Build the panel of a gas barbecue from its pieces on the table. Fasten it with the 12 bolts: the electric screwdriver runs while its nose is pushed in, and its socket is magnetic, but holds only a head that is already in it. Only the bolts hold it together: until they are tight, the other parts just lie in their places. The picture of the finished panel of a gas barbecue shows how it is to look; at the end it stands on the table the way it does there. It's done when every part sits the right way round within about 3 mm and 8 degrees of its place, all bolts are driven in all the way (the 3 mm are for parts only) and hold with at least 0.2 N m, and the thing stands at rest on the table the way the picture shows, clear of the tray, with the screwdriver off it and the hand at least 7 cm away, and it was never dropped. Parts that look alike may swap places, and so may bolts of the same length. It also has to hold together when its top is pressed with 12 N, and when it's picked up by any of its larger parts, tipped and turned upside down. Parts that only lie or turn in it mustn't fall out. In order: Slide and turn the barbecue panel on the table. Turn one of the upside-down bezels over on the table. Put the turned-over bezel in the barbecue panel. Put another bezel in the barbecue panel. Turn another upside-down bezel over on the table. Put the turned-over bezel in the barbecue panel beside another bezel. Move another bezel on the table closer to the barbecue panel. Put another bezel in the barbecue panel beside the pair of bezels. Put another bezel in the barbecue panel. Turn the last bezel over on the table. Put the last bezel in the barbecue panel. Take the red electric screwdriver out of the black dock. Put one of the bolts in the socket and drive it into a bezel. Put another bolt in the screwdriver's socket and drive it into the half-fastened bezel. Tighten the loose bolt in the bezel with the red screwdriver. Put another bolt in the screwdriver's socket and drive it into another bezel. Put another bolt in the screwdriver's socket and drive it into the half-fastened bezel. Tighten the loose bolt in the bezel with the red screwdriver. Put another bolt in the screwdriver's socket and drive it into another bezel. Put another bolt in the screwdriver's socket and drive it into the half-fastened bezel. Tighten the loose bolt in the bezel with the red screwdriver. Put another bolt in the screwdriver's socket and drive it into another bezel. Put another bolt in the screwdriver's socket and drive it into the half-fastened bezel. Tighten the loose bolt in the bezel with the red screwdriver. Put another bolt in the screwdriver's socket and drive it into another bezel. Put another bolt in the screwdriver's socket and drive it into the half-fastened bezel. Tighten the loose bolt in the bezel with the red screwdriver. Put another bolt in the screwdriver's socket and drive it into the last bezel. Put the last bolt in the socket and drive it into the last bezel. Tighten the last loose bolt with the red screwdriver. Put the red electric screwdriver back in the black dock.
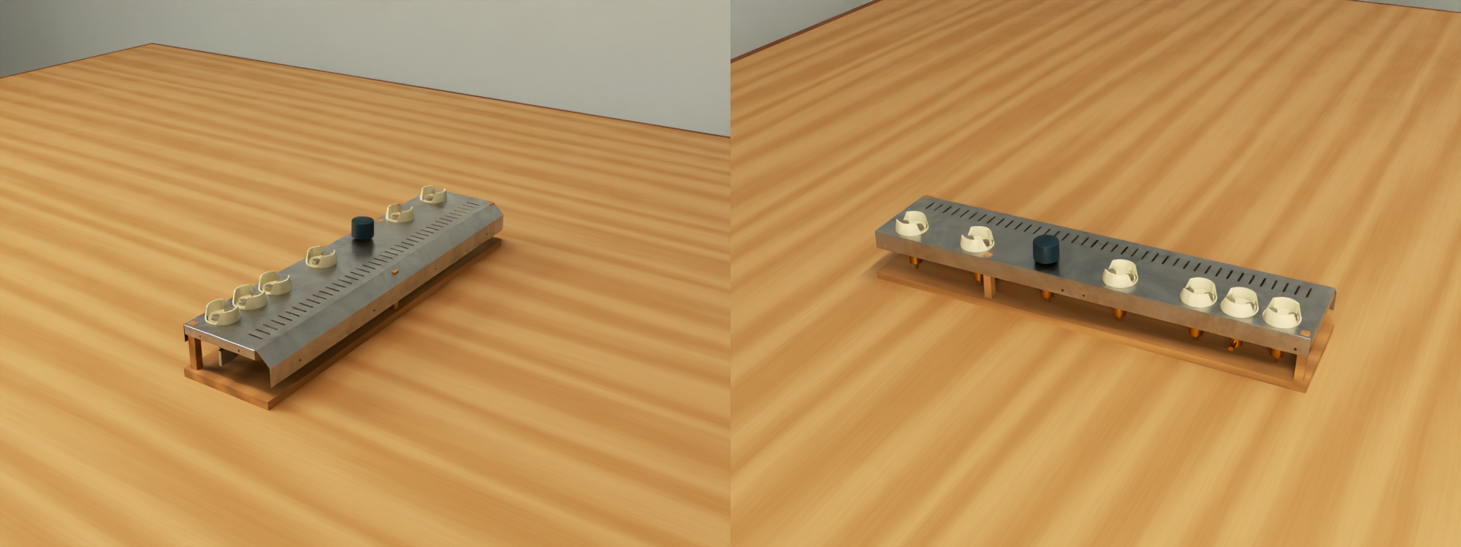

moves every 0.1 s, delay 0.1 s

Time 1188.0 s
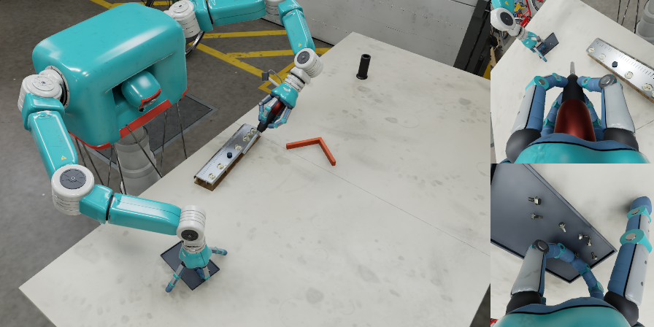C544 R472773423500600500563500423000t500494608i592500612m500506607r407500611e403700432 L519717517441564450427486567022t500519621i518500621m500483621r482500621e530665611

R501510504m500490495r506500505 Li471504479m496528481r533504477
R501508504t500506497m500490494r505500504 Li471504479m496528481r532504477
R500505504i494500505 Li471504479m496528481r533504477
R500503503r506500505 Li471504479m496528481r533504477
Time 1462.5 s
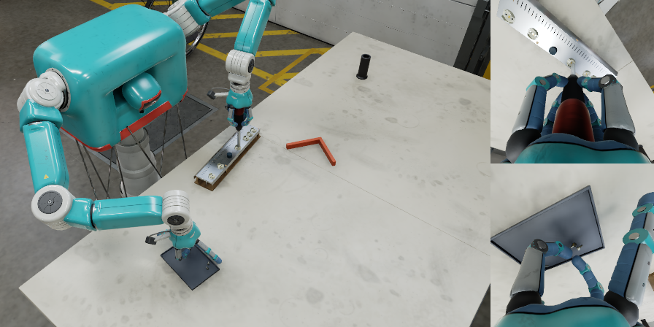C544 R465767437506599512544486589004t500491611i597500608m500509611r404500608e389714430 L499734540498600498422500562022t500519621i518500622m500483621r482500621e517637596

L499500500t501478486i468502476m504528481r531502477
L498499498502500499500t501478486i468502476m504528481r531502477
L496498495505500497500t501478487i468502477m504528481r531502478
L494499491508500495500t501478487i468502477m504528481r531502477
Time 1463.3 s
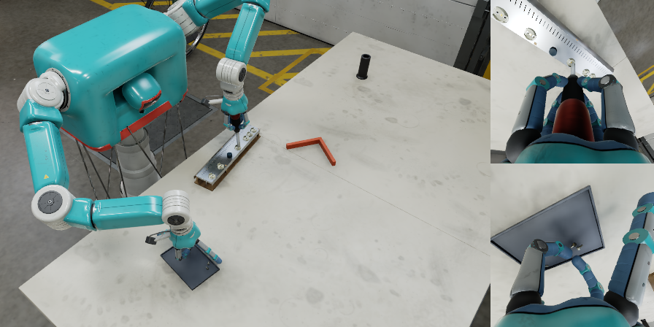C544 R465767437506599512544486589004t500491611i597500608m500509611r404500608e389714430 L496734535507599514422497562022t500519621i518500622m500483621r482500621e511636581

L492505488511500493500t501478487i468502477m504528481r531502477
L493505490509500493500t501478486i468502477m504528481r531502477
L495503494506500495500t501478486i468502477m504528481r531502477
L497501497503500498500t501478486i468502477m504528481r531502477
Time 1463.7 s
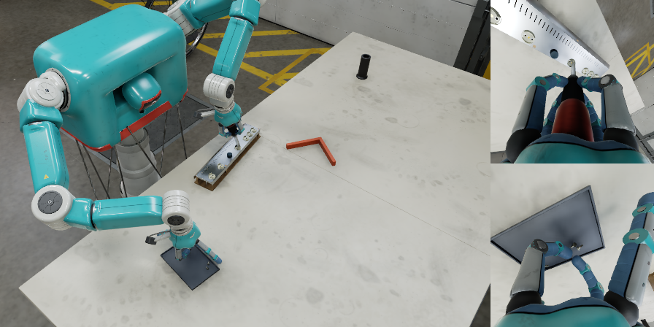C544 R465767437506599512544486589004t500491611i597500608m500509611r404500608e389714430 L493736530517594530421494561022t500519621i517500622m500483621r482500621e504638565

Lt501478486i468502477m504528481r531502477
Lt501478487i468502477m504528481r531502477
L499498501t501478487i468502477m504528481r531502477
L499497500t501478486i468502477m504528481r531502477
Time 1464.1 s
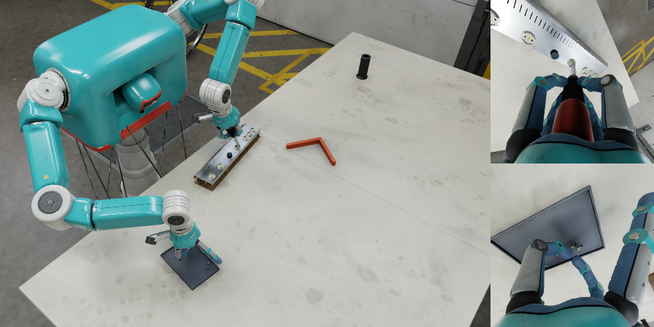C544 R465767437506599512544486589004t500491611i597500608m500509611r404500608e389714430 L493736529518593533421494561022t500519621i517500622m500483621r482500621e502639563

L499495500t501478486i468502477m504528481r531502477
L499493500t501478486i468502477m504528481r531502477
L500491502497500501500t501478487i468502477m504528481r531502477
L502491504494500503500t501478487i468502477m504528481r531502477
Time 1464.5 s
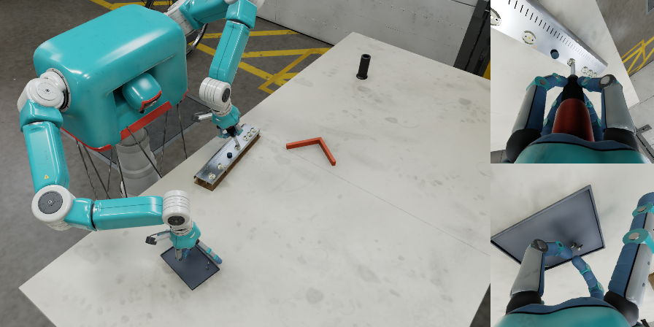C544 R465767437506599513544486589004t500491611i597500608m500509611r404500608e389714430 L492735529518593533421494561022t500519621i518500622m500483621r482500621e502638563

L504491507491500505500t501478487i468502477m504528481r531502477
L505492510489500507500t501478486i468502477m504528481r531502477
L506493511487500508500t501478486i468502477m504528481r531502477e517493536
L506495512487500508500t501478486i468502477m504528481r531502477
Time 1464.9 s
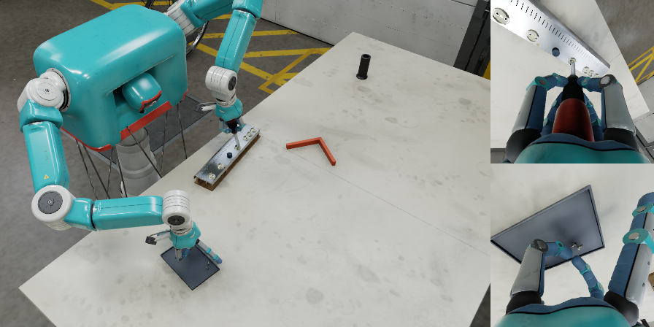C544 R465767437506599513544486589004t500491611i597500608m500509611r404500608e389714430 L494732531512597521421496562022t500519621i518500622m500483621r482500621e508635574

L505495512487500507500t501478486i468502477m504528481r531502477
L505497511489500507500t501478486i468502477m504528481r531502477
L504497508492500505500t501478486i468502477m504528481r531502477
L502497505495500503500t501478486i468502477m504528481r531502477
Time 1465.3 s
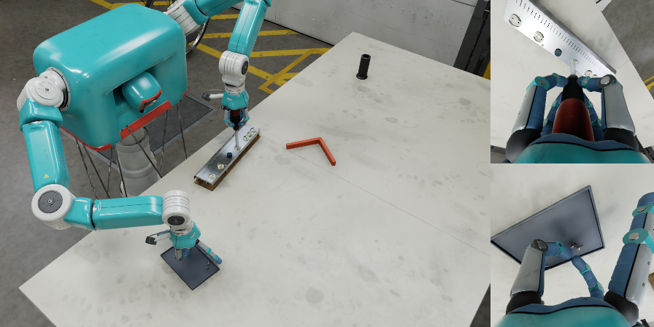C544 R465767437506599512544486589004t500491611i597500608m500509611r404500608e389713430 L497731536500600502422499562022t500519621i518500622m500483621r482500621e515635590

Lt501478486i468502477m504528481r531502477
Lt501478486i468502477m504528481r531502477
L499497500t501478486i468502477m504528481r531502477
Lt501478486i468502477m504528481r531502477
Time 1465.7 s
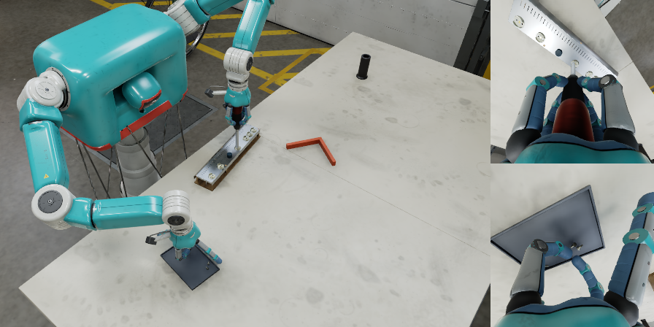C544 R465767437506599512544486589004t500491611i597500608m500509611r404500608e389713430 L497731537497600498422499562022t500519621i518500622m500483621r482500621e516636595

Lt501478486i468502477m504528481r531502477
Lt501478486i468502477m504528481r531502477
Lt501478486i468502477m504528481r531502477
Lt501478486i468502477m504528481r531502477
Lt501478486i468502477m504528481r531502477
Lt501478486i468502477m504528481r531502477
Lt501478486i468502477m504528481r531502477
Lt501478486i468502477m504528481r531502477
Lt501478486i468502477m504528481r531502477
Lt501478486i468502477m504528481r531502477
Lt501478486i468502477m504528481r531502477
Lt501478486i468502477m504528481r531502477
Lt501478486i468502477m504528481r531502477
Lt501478486i468502477m504528481r531502477
Lt501478486i468502477m504528481r531502477
Lt501478486i468502477m504528481r531502477
Lt501478486i468502477m504528481r531502477
Lt501478486i468502477m504528481r531502477
Lt501478486i468502477m504528481r531502477
Lt501478486i468502477m504528481r531502477
Lt501478486i468502477m504528481r531502477
Lt501478486i468502477m504528481r531502477
Lt501478486i468502477m504528481r531502477
Lt501478486i468502477m504528481r531502477
Lt501478486i468502477m504528481r531502477
Lt501478486i468502477m504528481r531502477
Lt501478486i468502477m504528481r531502477
Lt501478486i468502477m504528481r531502477
Lt501478486i468502477m504528481r531502477
Lt501478486i468502477m504528481r531502477
Lt501478486i468502477m504528481r531502477
Lt501478486i468502477m504528481r531502477
Lt501478486i468502477m504528481r531502477
Lt501478486i468502477m504528481r531502477
Lt501478486i468502477m504528481r531502477
Lt501478486i468502477m504528481r531502477
Lt501478486i468502477m504528481r531502477
Lt501478486i468502477m504528481r531502477
Lt501478486i468502477m504528481r531502477
Lt501478486i468502477m504528481r531502477
Lt501478486i468502477m504528481r531502477
Lt501478486i468502477m504528481r531502477
Lt501478486i468502477m504528481r531502477
Lt501478486i468502477m504528481r531502477
Lt501478486i468502477m504528481r531502477
Lt501478486i468502477m504528481r531502477
Lt501478486i468502477m504528481r531502477
Lt501478486i468502477m504528481r531502477
Lt501478486i468502477m504528481r531502477
L499498501t501478486i468502477m504528481r531502477
L499499502t501478486i468502477m504528481r531502477
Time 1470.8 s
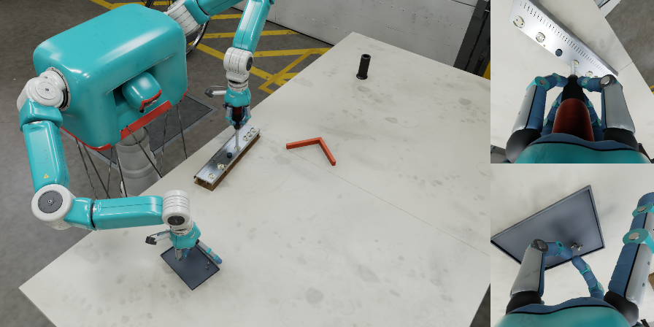C544 R465767437506599512544486589004t500491611i597500608m500509611r404500608e389713430 L497731537497600498422499562022t500519621i518500622m500483621r482500621e516636595

L499500502t501478486i468502477m504528481r531502477
L500500501t501478486i468502477m504528481r531502477
L500500501t501478486i468502477m504528481r531502477
L499500501t501478486i468502477m504528481r531502477
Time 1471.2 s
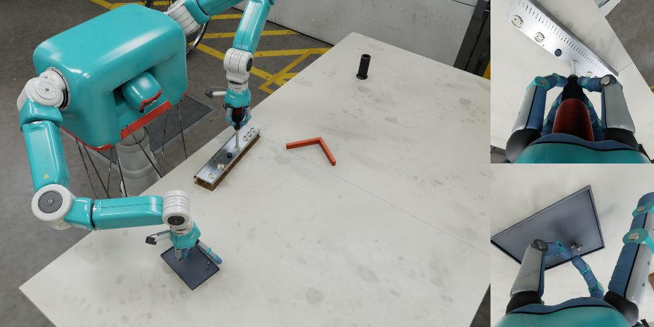C544 R465767437506599512544486589004t500491611i597500608m500509611r404500608e389713430 L497732537497600498422499562022t500519621i518500622m500483621r482500621e516636594

L499500501t501478486i468502477m504528481r531502477
L499500501t501478486i468502477m504528481r531502477
Lt501478486i468502477m504528481r531502477
Lt501478486i468502477m504528481r531502477
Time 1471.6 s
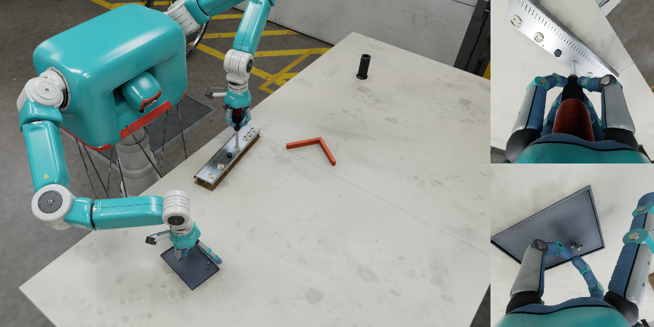C544 R465767437506599512544486589004t500491611i597500608m500509611r404500608e389713430 L497733537497600498422499562022t500519621i518500622m500483621r482500621e517636594

Lt501478486i468502477m504528481r531502477
Lt501478486i468502477m504528481r531502477
Lt501478486i468502477m504528481r531502477
Lt501478486i468502477m504528481r531502477
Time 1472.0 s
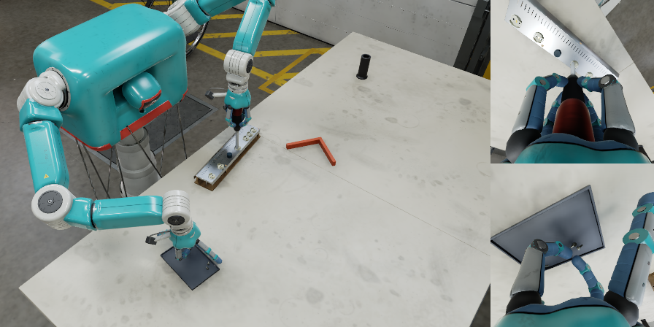C544 R465767437506599512544486589004t500491611i597500608m500509611r404500608e389713430 L497733537497600498422499562022t500519621i518500622m500483621r482500621e517636594

Lt501478486i468502477m504528481r531502477
Lt501478486i468502477m504528481r531502477
Lt501478486i468502477m504528481r531502477
Lt501478486i468502477m504528481r531502477
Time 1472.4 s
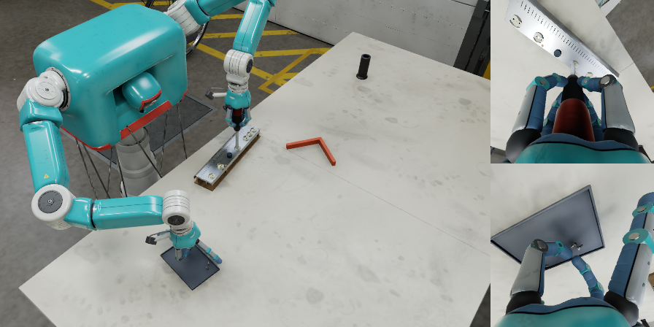C544 R465767437506599512544486589004t500491611i597500608m500509611r404500608e389713430 L497733537497600498422499562022t500519621i518500622m500483621r482500621e517636594

L499499501t501478486i468502477m504528481r531502477
Lt501478486i468502477m504528481r531502477
Lt501478486i468502477m504528481r531502477
Lt501478486i468502477m504528481r531502477
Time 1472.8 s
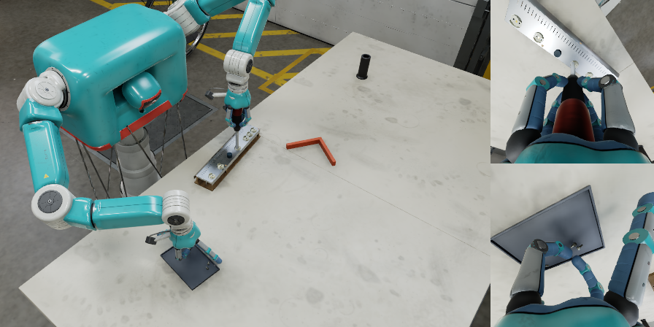C544 R465767437506599512544486589004t500491611i597500608m500509611r404500608e389713430 L497733537497600498422499562022t500519621i518500622m500483621r482500621e517637594

Lt501478486i468502477m504528481r531502477
Lt501478486i468502477m504528481r531502477
Lt501478486i468502477m504528481r531502477
Lt501478486i468502477m504528481r531502477
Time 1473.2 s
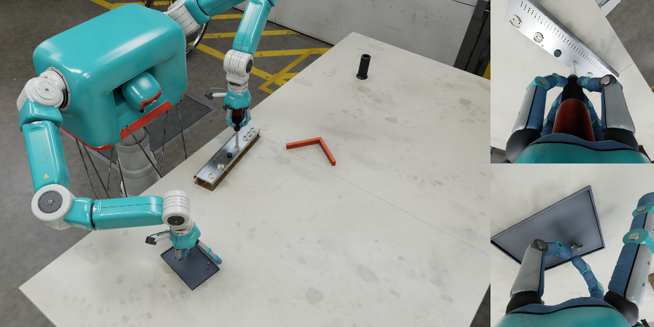C544 R465767437506599512544486589004t500491611i597500608m500509611r404500608e389713430 L497733537498600498422499562022t500519621i518500622m500483621r482500621e517637594

Lt501478486i468502477m504528481r531502477
Lt501478486i468502477m504528481r531502477
Lt501478486i468502477m504528481r531502477
Lt501478486i468502477m504528481r531502477
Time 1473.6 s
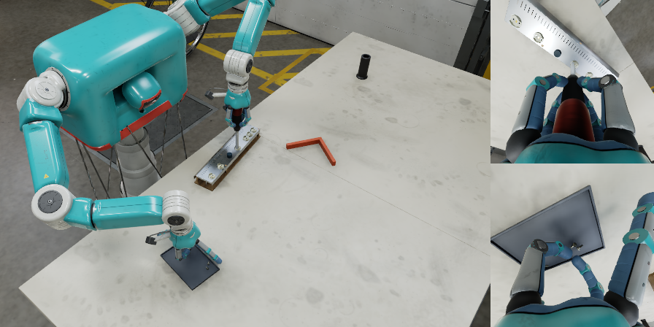C544 R465767437506599512544486589004t500491611i597500608m500509611r404500608e389713430 L497733537498600498422499562022t500519621i518500622m500483621r482500621e517637594

Lt501478486i468502477m504528481r531502477
Lt501478486i468502477m504528481r531502477
Lt501478486i468502477m504528481r531502477
Lt501478486i468502477m504528481r531502477
Lt501478486i468502477m504528481r531502477
Lt501478486i468502477m504528481r531502477
Lt501478486i468502477m504528481r531502477
Lt501478486i468502477m504528481r531502477
Lt501478486i468502477m504528481r531502477
Lt501478486i468502477m504528481r531502477
Lt501478486i468502477m504528481r531502477
Lt501478486i468502477m504528481r531502477
Lt501478486i468502477m504528481r531502477
Lt501478486i468502477m504528481r531502477
Lt501478486i468502477m504528481r531502477
Lt501478486i468502477m504528481r531502477
Lt501478486i468502477m504528481r531502477
Lt501478486i468502477m504528481r531502477
Lt501478486i468502477m504528481r531502477
Lt501478486i468502477m504528481r531502477
Lt501478486i468502477m504528481r531502477
Lt501478486i468502477m504528481r531502477
Lt501478486i468502477m504528481r531502477
Lt501478486i468502477m504528481r531502477
Lt501478486i468502477m504528481r531502477
Lt501478486i468502477m504528481r531502477
Lt501478486i468502477m504528481r531502477
Lt501478486i468502477m504528481r531502477
Lt501478486i468502477m504528481r531502477
Lt501478486i468502477m504528481r531502477
Lt501478486i468502477m504528481r531502477
Lt501478486i468502477m504528481r531502477
Lt501478486i468502477m504528481r531502477
Lt501478486i468502477m504528481r531502477
Lt501478486i468502477m504528481r531502477
L500499501t501478486i468502477m504528481r531502477
L500501500t501478486i468502477m504528481r531502477
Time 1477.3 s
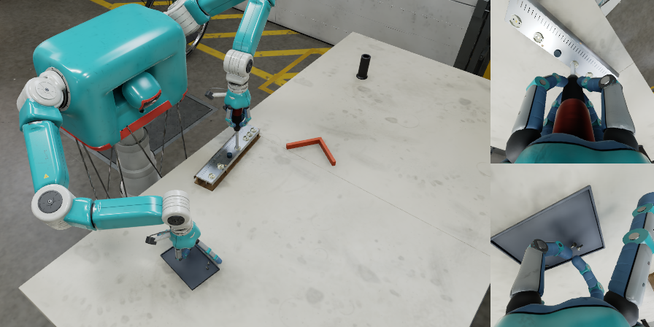C544 R465767437506599512544486589004t500491611i597500608m500509611r404500608e389713430 L497733537498600498422499562022t500519621i518500622m500483621r482500621e517637594

L500502500t501478486i468502477m504528481r531502477
L499502500t501478486i468502477m504528481r531502477
L499502501t501478486i468502477m504528481r531502477
L499502501t501478486i468502477m504528481r532502477
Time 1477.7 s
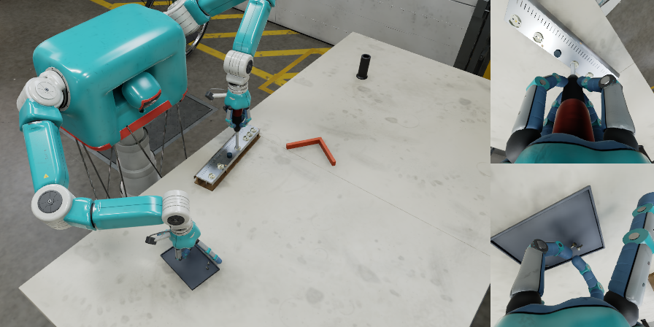C544 R465767437506599512544486589004t500491611i597500608m500509611r404500608e389713430 L497734537497600498422499562022t500519621i518500622m500483621r482500621e517637594

Lt501478486i468502477m504528481r531502477
Lt501478486i468502477m504528481r531502477
Lt501478486i468502477m504528481r531502477
Lt501478486i468502477m504528481r531502477
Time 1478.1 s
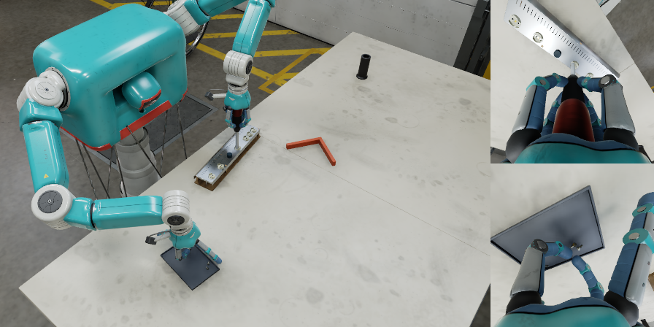C544 R465767437506599512544486589004t500491611i597500608m500509611r404500608e389713430 L497734537498600498422500562022t500519621i518500622m500483621r482500621e517637593

L500502501t501478486i468502477m504528481r531502477
Lt501478486i468502477m504528481r531502477
Lt501478486i468502477m504528481r531502477
L499501500t501478486i468502477m504528481r531502477
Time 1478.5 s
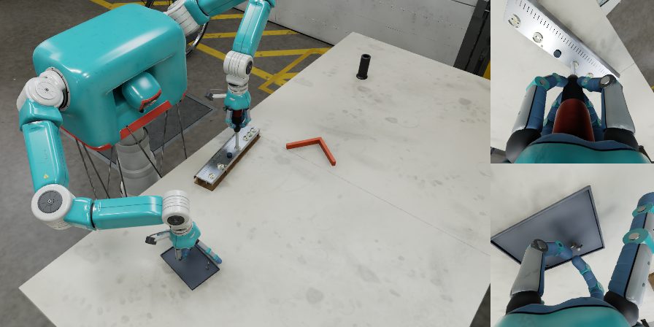C544 R465767437506599512544486589004t500491611i597500608m500509611r404500608e389713430 L497734537498600498422500562022t500519621i518500622m500483621r482500621e517637593

Lt501478486i468502477m504528481r531502477
Lt501478486i468502477m504528481r531502477
Lt501478486i468502477m504528481r532502477
L500501501t501478486i469502477m504528481r532502477
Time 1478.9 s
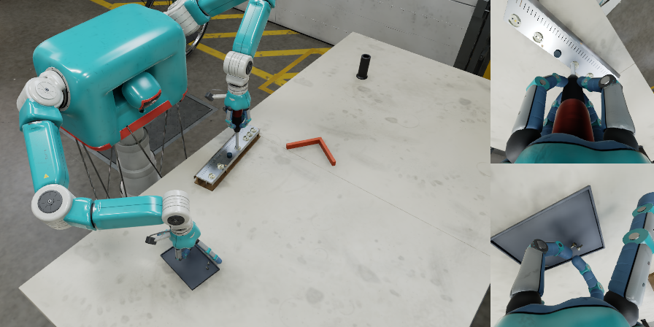C544 R465767437506599512544486589004t500491611i597500608m500509611r404500608e389713430 L497734537498600498421499562022t500519621i518500622m500483621r482500621e517637593

Lt501478486i469502477m504528481r532502477
Lt501478486i468502477m504528481r532502477
Lt501478486i468502477m504528481r532502477
Lt501478486i468502477m504528481r532502477
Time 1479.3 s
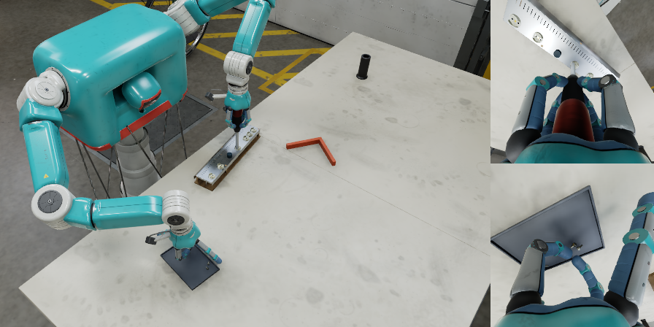C544 R465767437506599512544486589004t500491611i597500608m500509611r404500608e389713430 L497734537498600498422499562022t500519621i518500622m500483621r482500621e517637593

Lt501478486i468502477m504528481r532502477
Lt501478486i469502477m504528481r532502477
Lt501478486i469502477m504528481r532502477
Lt501478486i469502477m504528481r532502477
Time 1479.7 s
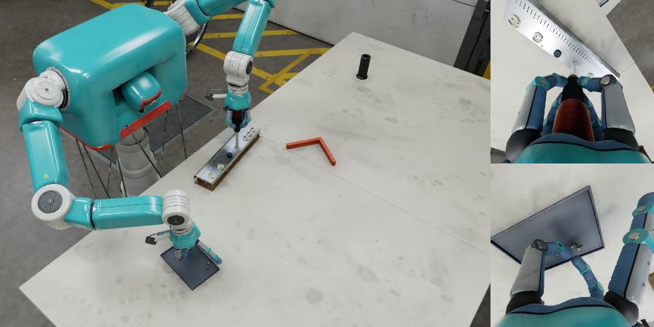C544 R465767437506599512544486589004t500491611i597500608m500509611r404500608e389713430 L497734537497600498422499562022t500519621i518500622m500483621r482500621e517637593

Lt501478486i469502477m504528481r532502477
Lt501478486i469502477m504528481r532502477
Lt501478486i469502477m504528481r532502477
Lt501478486i469502477m504528481r532502477
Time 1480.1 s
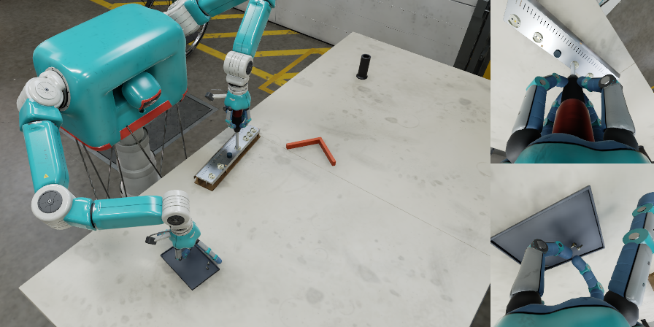C544 R465767437506599512544486589004t500491611i597500608m500509611r404500608e389713430 L497734537497600498422499562022t500519621i518500622m500483621r482500621e517637593

Lt501478486i469502477m504528481r532502477
Lt501478486i469502477m504528481r532502477
Lt501478486i469502477m504528481r532502477
Lt501478486i469502477m504528480r532502477
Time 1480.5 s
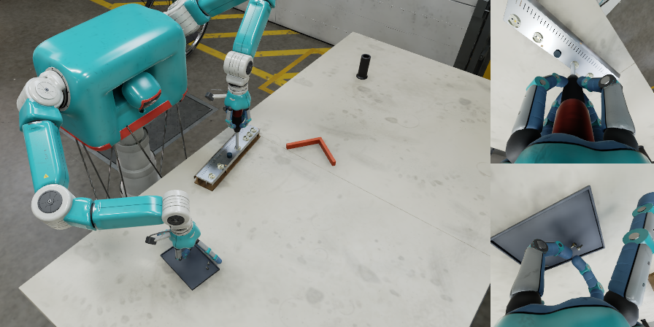C544 R465767437506599512544486589004t500491611i597500608m500509611r404500608e389713430 L497734537497600498422499562022t500519621i518500622m500483621r482500621e517637593

Lt501478486i469502477m504528480r532502477
Lt501478486i469502477m504528481r532502477
Lt501478486i469502477m504528481r532502477
Lt501478486i469502477m504528481r532502477
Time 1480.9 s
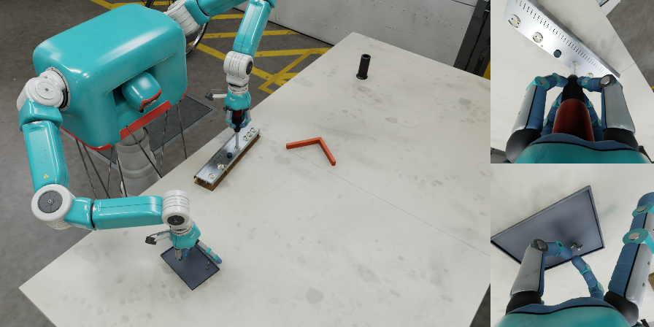C544 R465767437506599512544486589004t500491611i597500608m500509611r404500608e389713430 L497734537497600498422499562022t500519621i518500622m500483621r482500621e517637593

Lt501478486i469502477m504528481r532502477
Lt501478486i469502477m504528481r532502477
Lt501478486i469502477m504528481r532502477
Lt501478486i469502477m504528481r532502477
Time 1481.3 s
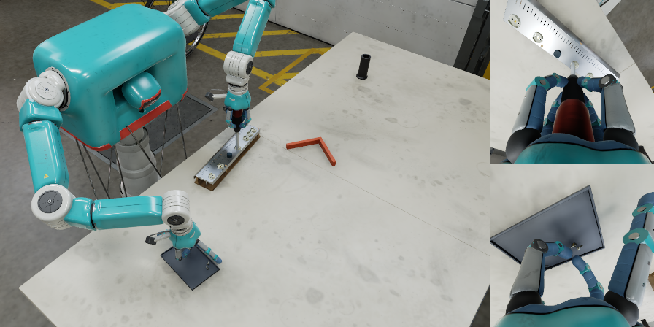C544 R465767437506599512544486589004t500491611i597500608m500509611r404500608e389713430 L497734537497600498422499562022t500519621i518500622m500483621r482500621e517637593

Lt501478486i469502477m504528481r532502477
Li469502478m504528481r532502478
Li469502478m504528481r532502478
Lt501478486i469502477m504528481r532502477
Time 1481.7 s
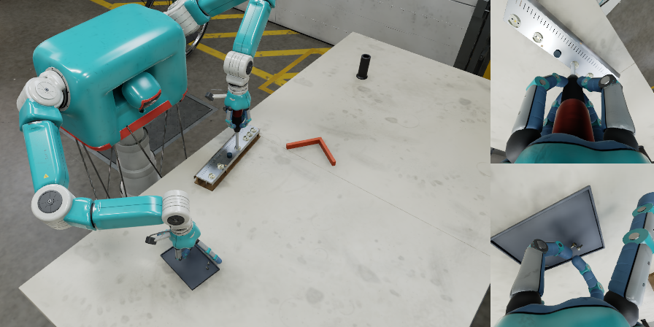C544 R465767437506599512544486589004t500491611i597500608m500509611r404500608e389713430 L497734537497600498422499562022t500519621i518500622m500483621r482500621e517637593

Lt501478486i469502477m504528481r532502477
Lt501478486i469502477m504528481r532502477
Li469502478m504528481r532502478
Li469502478m504528481r532502478
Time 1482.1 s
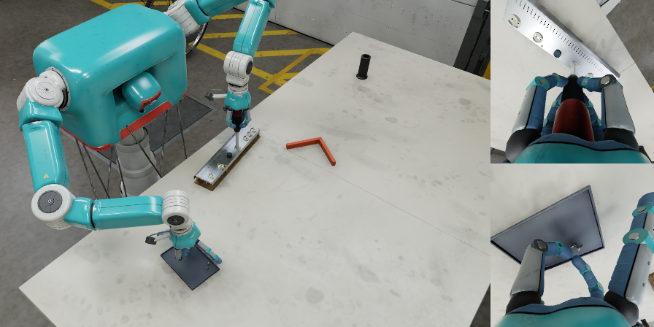C544 R465767437506599512544486589004t500491611i597500608m500509611r404500608e389713430 L497734537497600498422499562022t500519621i518500622m500483621r482500621e517637593

Li469502478m504528481r532502478
Li469502478m504528481r532502477
Li469502478m504528481r532502477
Li469502478m504528481r532502477
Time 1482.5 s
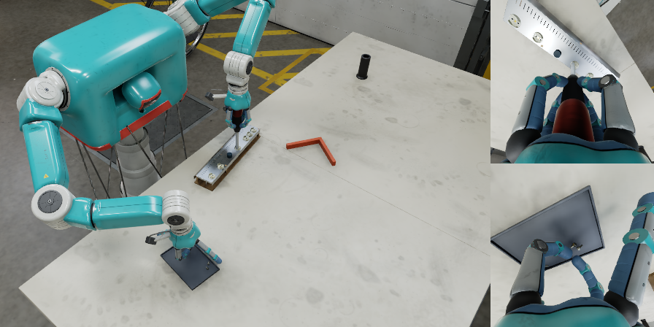C544 R465767437506599512544486589004t500491611i597500608m500509611r404500608e389713430 L497734537497600498422499562022t500519621i518500622m500483621r482500621e517637593

Li469502478m504528481r532502478
Li469502478m504528481r532502478
Li469502478m504528481r532502477
Li469502478m504528481r532502477
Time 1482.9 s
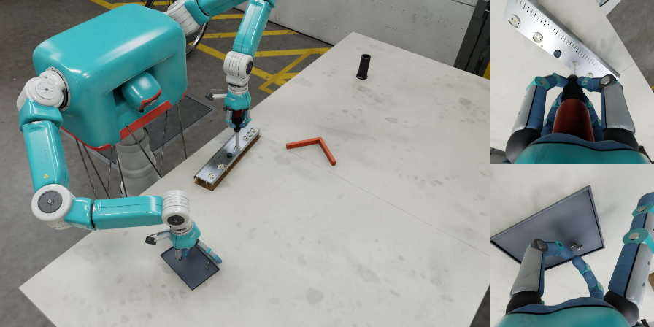C544 R465767437506599512544486589004t500491611i597500608m500509611r404500608e389713430 L497734537497600498422499562022t500519621i518500622m500483621r482500621e517637593

Li469502478m504528481r532502477
Li469502478m504528481r532502478
Li469502478m504528481r532502478
Li469502478m504528481r532502477
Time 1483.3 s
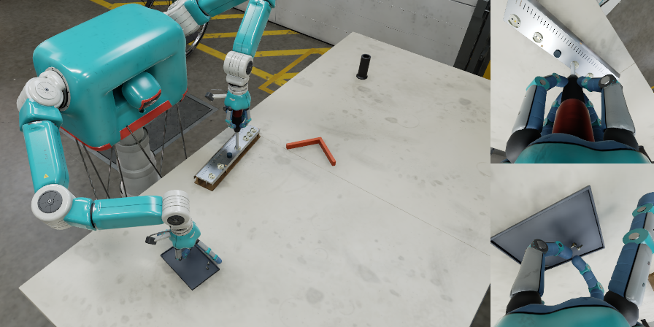C544 R465767437506599512544486589004t500491611i597500608m500509611r404500608e389713430 L497734537497600498422499562022t500519621i518500622m500483621r482500621e517637593

Li469502478m504528481r532502477
Li469502478m504528481r532502477
Lt501478486i469502478m504528481r532502477
Lt501478486i469502478m504528481r532502477
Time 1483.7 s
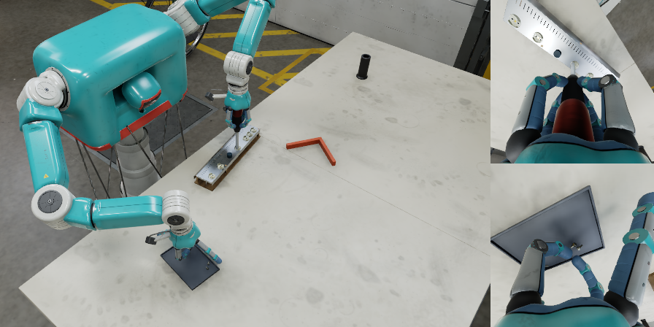C544 R465767437506599512544486589004t500491611i597500608m500509611r404500608e389713430 L497734537497600498422499562022t500519621i518500622m500483621r482500621e517637593

L499502501t500488494i482501491m502516492r518501491
Lt500501500i499500500m500501500r501500500
Lt500501500i501500500m500499500r499500500
Lt500501500
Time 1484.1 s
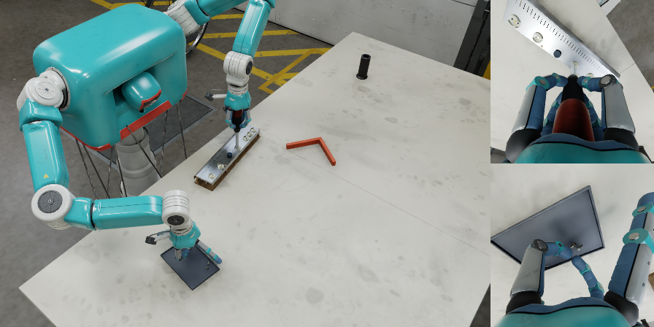C544 R465767437506599512544486589004t500491611i597500608m500509611r404500608e389713430 L497734537498600498422499562024t500520621i518500622m500482622r481500622e517637593

Lt500494498i488500495m500511495r511500496
Lt500485493i474500486m500525486r524500487
Lt500478487i466500476m500533477r533500478
hold
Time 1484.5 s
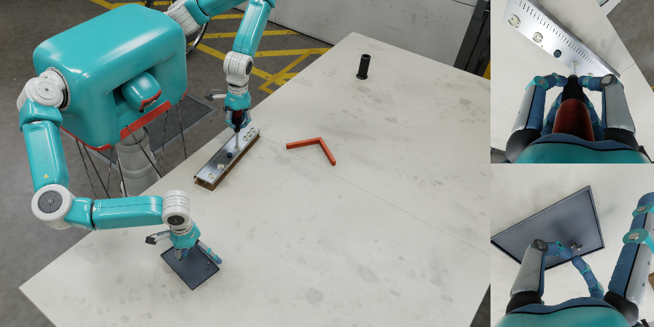C544 R465767437506599512544486589004t500491611i597500608m500509611r404500608e389713430 L497734537498600498422500562024t500520621i518500622m500483621r481500621e517637593

L500502501500500500500m500531478
Li468500477
hold
hold
